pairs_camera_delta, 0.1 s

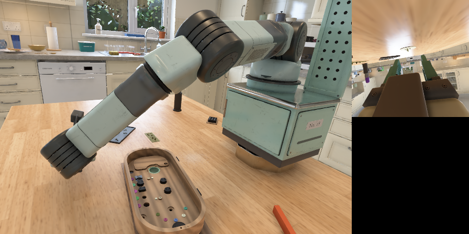R -285 106 608, -38 17 91, -91 8 -40, 56. Camera 370, 7 -94 -35

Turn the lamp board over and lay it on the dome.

position x=+0 y=+4 z=+2
